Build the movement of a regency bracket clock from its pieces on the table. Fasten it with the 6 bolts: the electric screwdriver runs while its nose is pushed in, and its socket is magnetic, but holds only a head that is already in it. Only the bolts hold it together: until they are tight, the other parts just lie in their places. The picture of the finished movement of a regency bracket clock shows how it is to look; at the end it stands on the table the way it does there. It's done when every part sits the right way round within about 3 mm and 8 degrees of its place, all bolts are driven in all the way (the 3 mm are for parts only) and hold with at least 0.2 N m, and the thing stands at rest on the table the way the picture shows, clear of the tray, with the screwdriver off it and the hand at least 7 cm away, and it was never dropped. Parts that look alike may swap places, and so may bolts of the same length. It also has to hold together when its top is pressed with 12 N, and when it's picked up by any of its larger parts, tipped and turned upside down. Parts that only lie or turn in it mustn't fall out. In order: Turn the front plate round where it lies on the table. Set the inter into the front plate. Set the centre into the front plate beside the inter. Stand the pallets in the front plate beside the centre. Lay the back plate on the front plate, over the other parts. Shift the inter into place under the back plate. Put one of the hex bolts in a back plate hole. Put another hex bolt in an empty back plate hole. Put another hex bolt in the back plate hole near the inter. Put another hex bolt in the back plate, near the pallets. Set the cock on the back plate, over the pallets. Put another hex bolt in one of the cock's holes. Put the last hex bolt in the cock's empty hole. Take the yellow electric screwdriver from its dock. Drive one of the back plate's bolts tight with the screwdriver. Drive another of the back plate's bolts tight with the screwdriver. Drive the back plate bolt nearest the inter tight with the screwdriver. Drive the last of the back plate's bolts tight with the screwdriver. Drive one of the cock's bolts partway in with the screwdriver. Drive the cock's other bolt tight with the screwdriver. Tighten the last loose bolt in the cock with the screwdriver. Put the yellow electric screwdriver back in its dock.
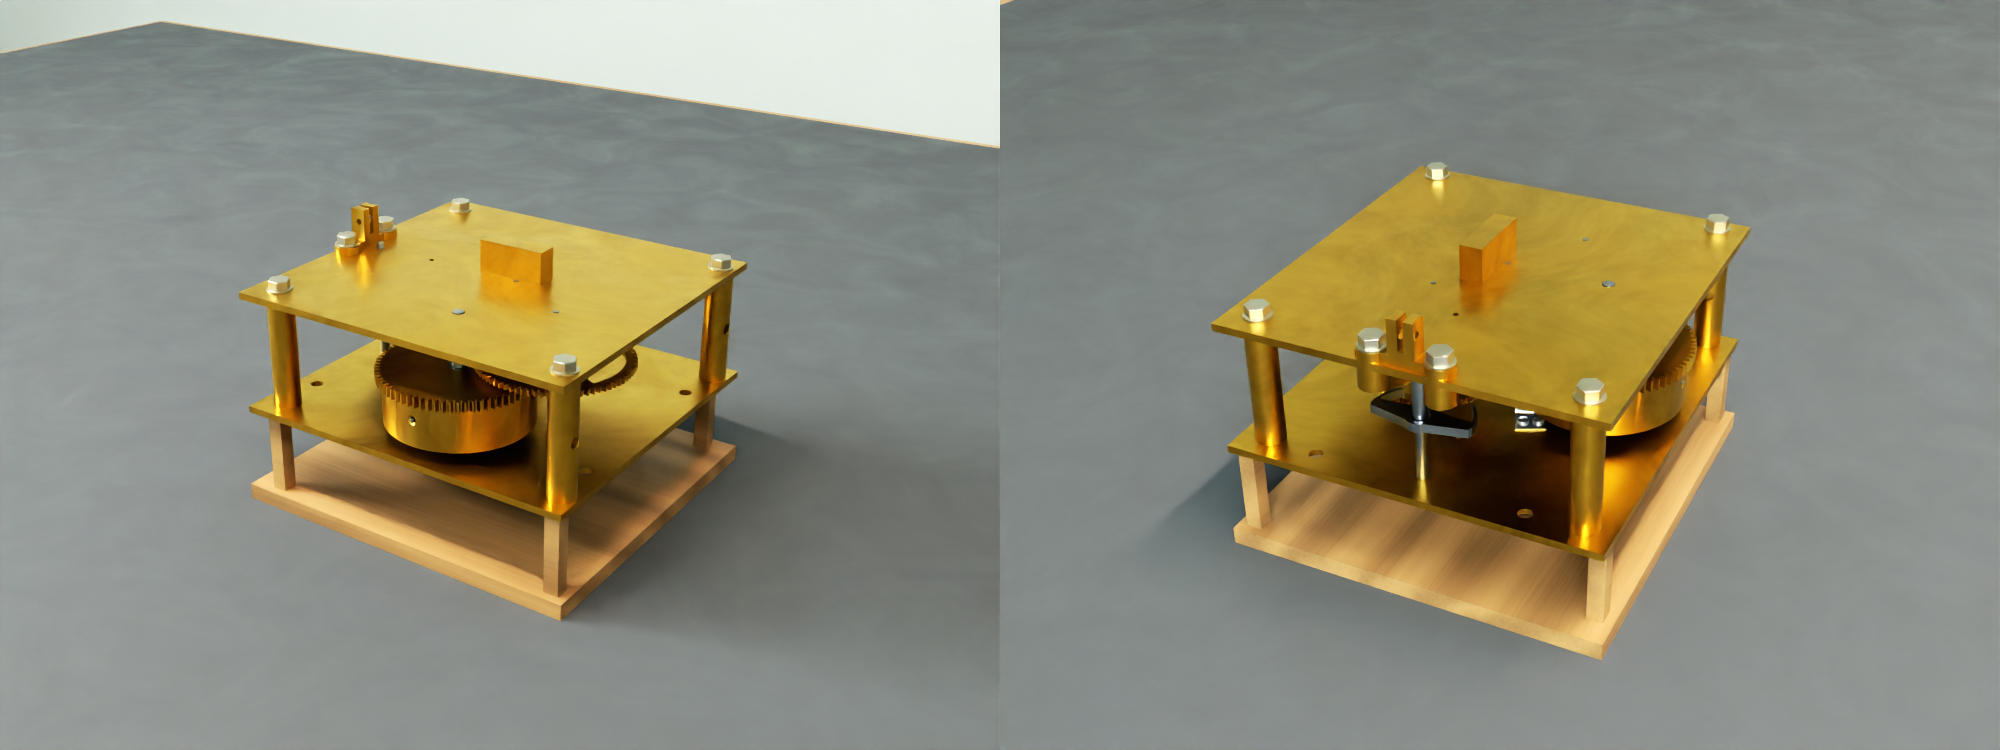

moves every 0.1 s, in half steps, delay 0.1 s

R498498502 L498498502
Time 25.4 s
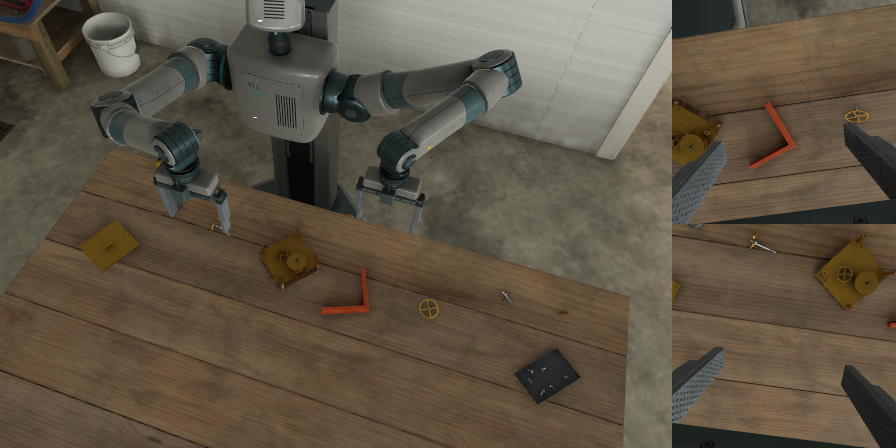C555 R426777442501600500595500467128e374747499 L539796455500600500595500468128e601723513

hold
hold
hold
R499498504
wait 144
R498494502 L499492504
R498482502e504486497 L499482504e497484496
R499468504e504470497 L498466502e497468496
R499450504e502454498 L498450502e497450494
R499438504e502440498 L498436502e499438494
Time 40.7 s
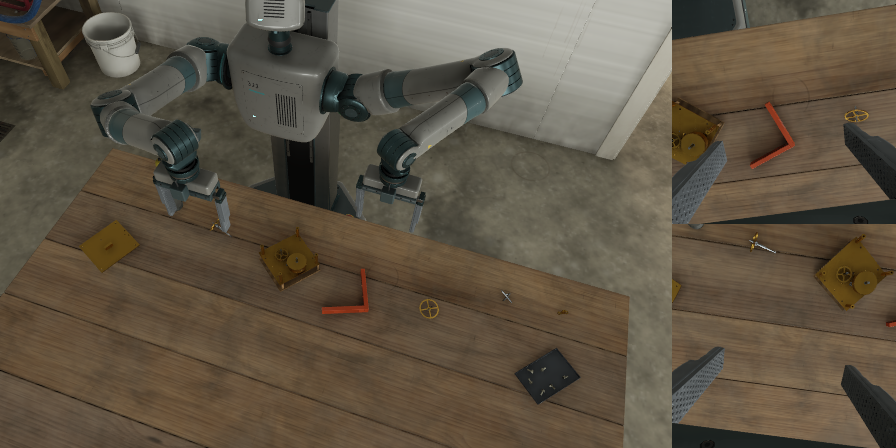C555 R426775442501600500595500467128e375745499 L539794455500600500595500468128e601721514

R498426502e502428498 L499426504e499426494
R498416502e502418498 L499416504e499416494
R499408504e501412496 L499408504e499408494
R499404504e501408494 L500404502e502402491
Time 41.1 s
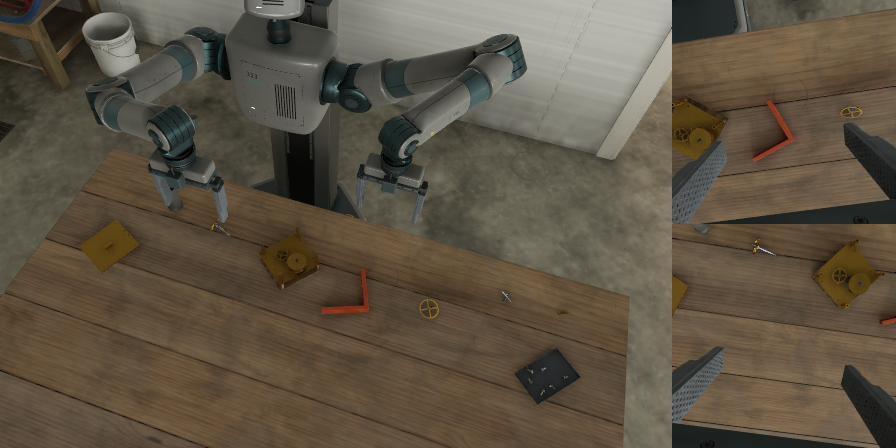C555 R426765442501600500595499467128e375734500 L539783455500600501595500468128e600711514

R499406504e498408492 L498404502e506400489
R498410502e496410489 L498410502e507400484
R500418502e491416487 L498418502e511404482
R498428502e489426484 L500428502e514410479
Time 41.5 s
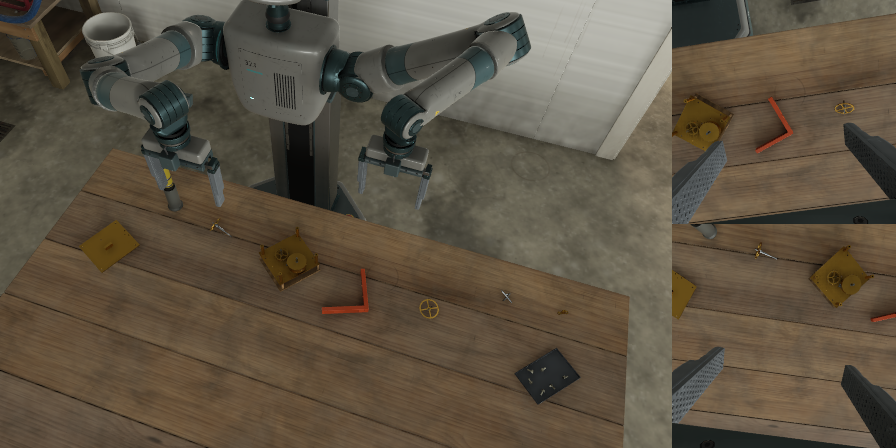C555 R426750442501600500595499468128e376720501 L539768455500600501595500468128e599698516

R498442502e486440482 L499442504e518422478
R498456502e486454482 L499456504e518436476
Re488472482 L499474504e518454476
Re491486483 Le516470478
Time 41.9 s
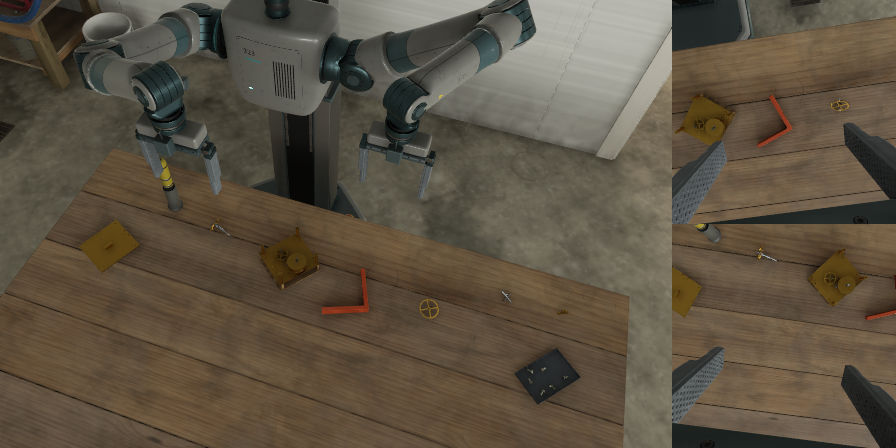C555 R426740442501600500595499468128e376710501 L539758455500600501595500468128e599688516

hold
hold
hold
hold
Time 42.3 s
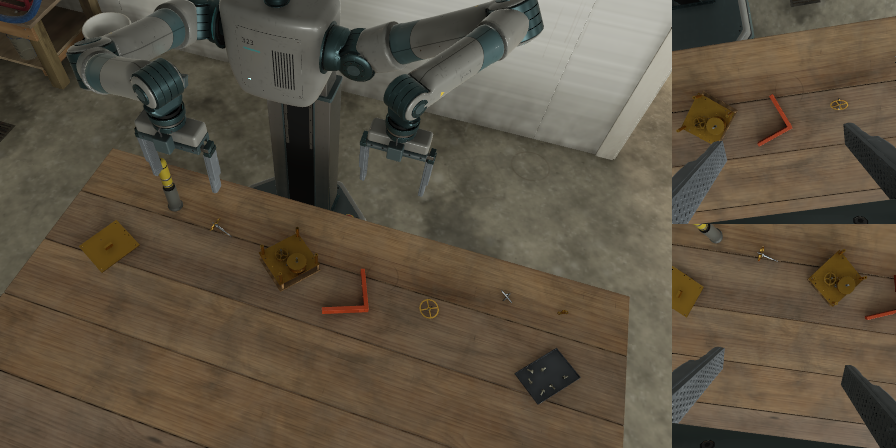C555 R426739442500600500595500468128e374708499 L539757454500600500595500468128e601684513

hold
R499496504
hold
B499505500
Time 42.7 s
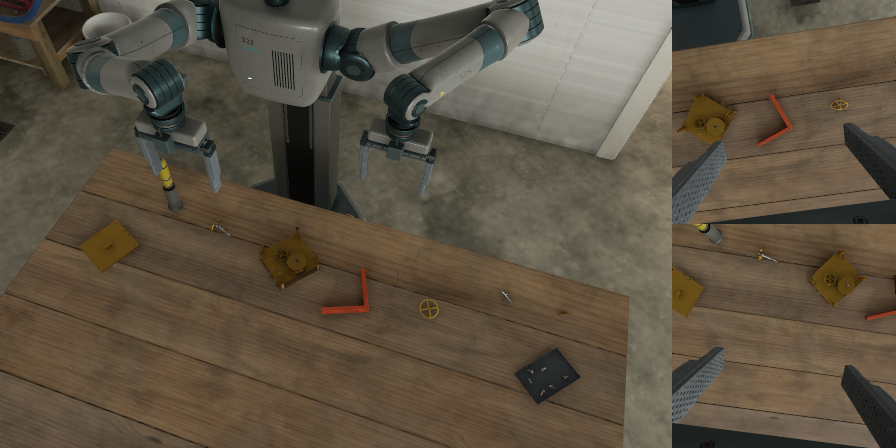C555 R426739442501600500595500467128e374708499 L539757455500600500595500468128e601684514

B495515500
B491529499
B487541499
B485551499
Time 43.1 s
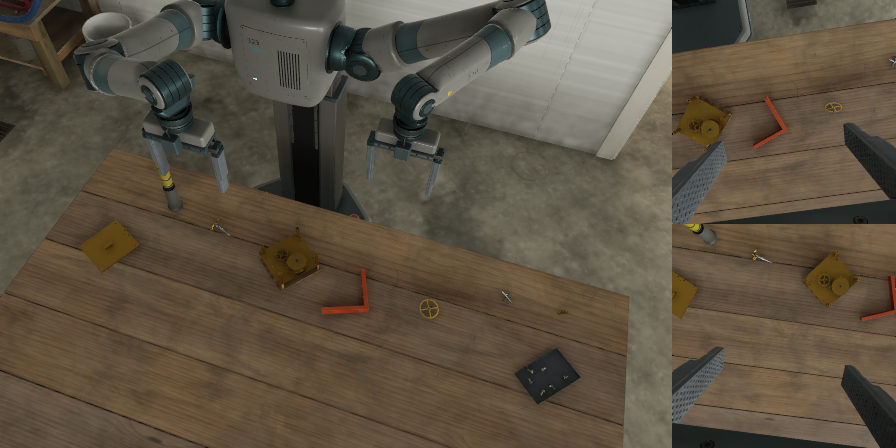C555 R432739442501600500594499467128e380708499 L546756454501600500595499468128e607684513

B483556499
B483557499
B484553499
B487546499
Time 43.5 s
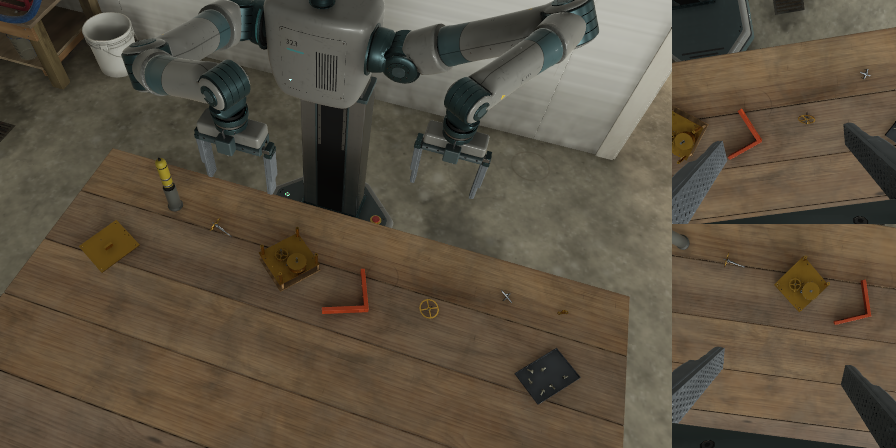C555 R459739441500600500594500467128e403708499 L572757453500600500595500468128e630684512

B490536499
B493523500
B497510500
hold
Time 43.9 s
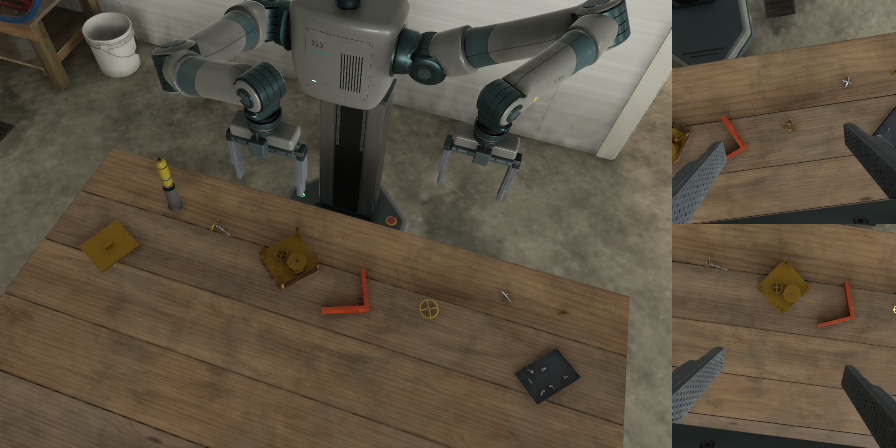C555 R472739440500600500594500467128e418708498 L585757452500600500595500467128e645684511

hold
hold
hold
hold
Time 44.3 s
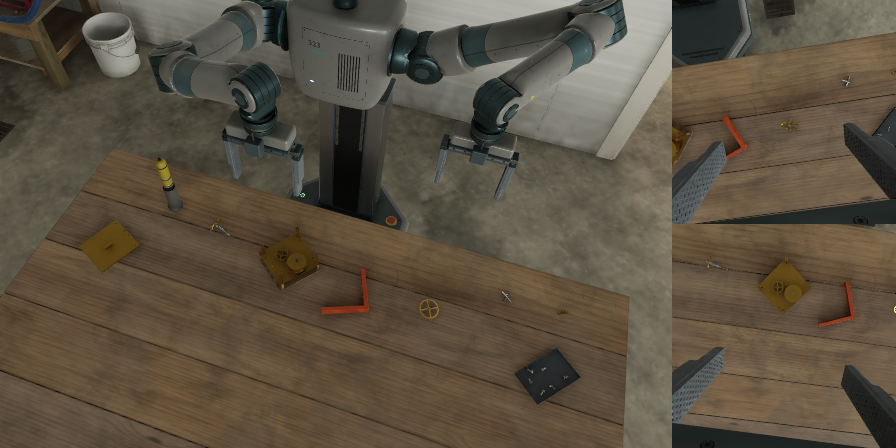C555 R470739440501600500594499467128e419708498 L583757452501600500595500467128e646684511

hold
hold
hold
hold
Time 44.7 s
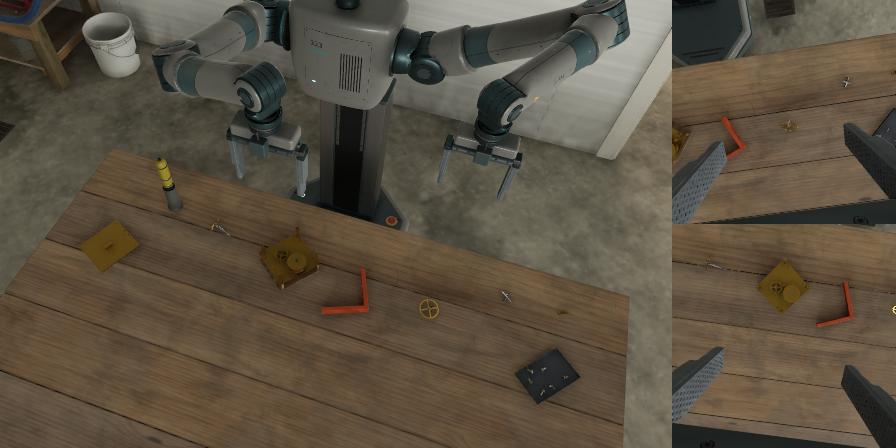C555 R471739440500600500594500467128e419708498 L584757452500600500595500467128e646684511

hold
hold
hold
hold
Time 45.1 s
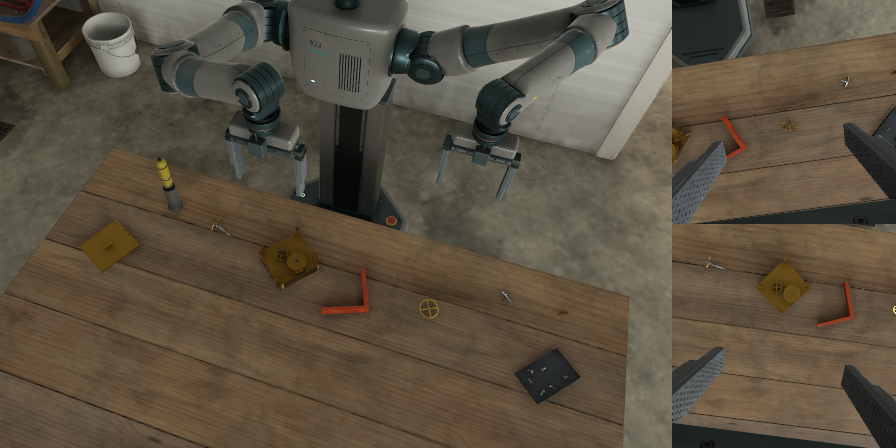C555 R471739440501600500594500467128e419708498 L584757452500600500595500467128e646684511

hold
hold
hold
hold
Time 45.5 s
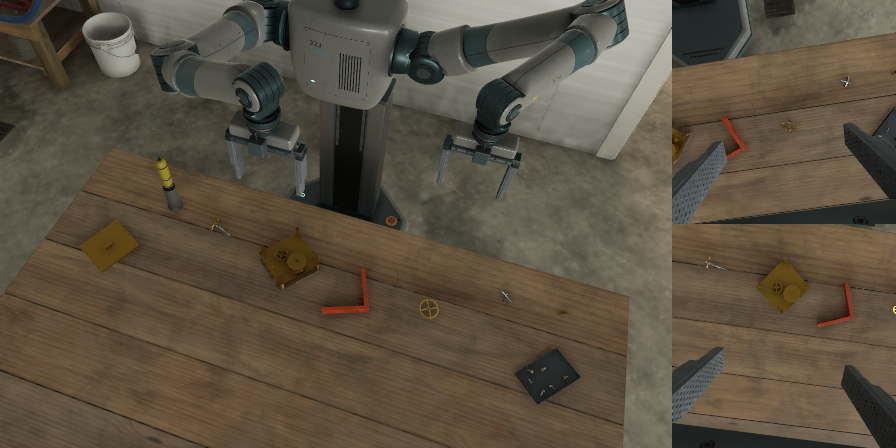C555 R471739440501600500594500467128e419708498 L584757452500600500595500467128e646684511

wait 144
B500499500
B502492500
B506480501
B510467501
B512456501
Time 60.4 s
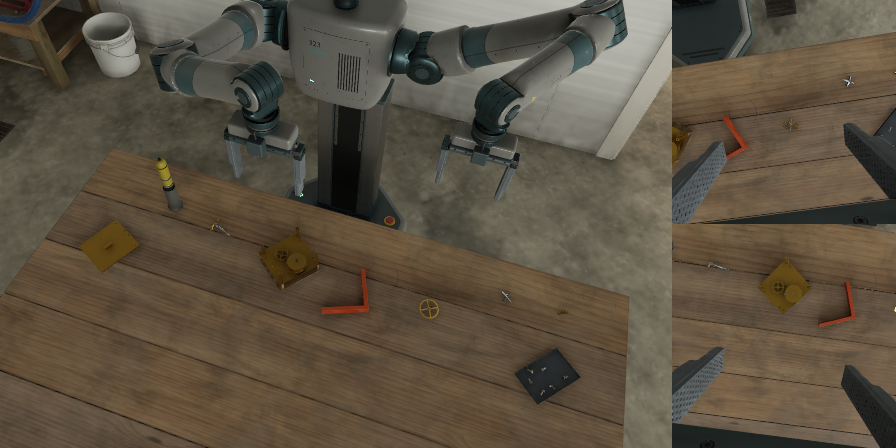C555 R469738441500600500594500467128e416708498 L582757453500600500595501468128e642684511

B514447501
B517440502
B518436502
B518436502
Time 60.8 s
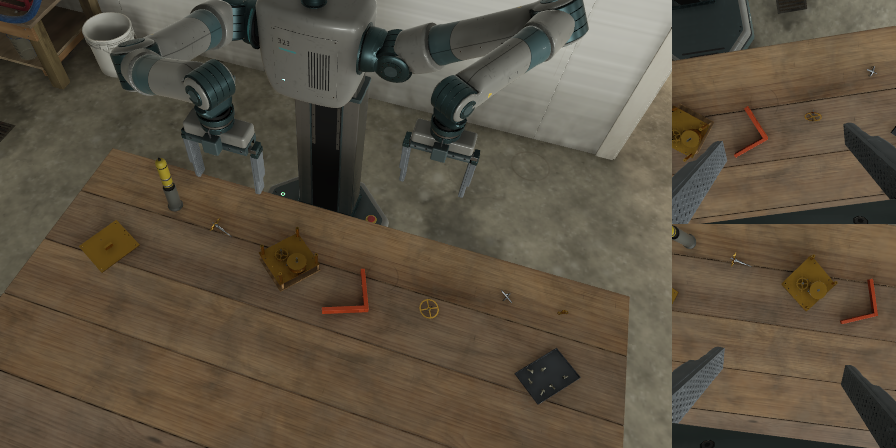C555 R446739442501600500594499467128e394708499 L559756454500600500595500468128e621684513

B518438502
B517442502
B515448502
B512458501
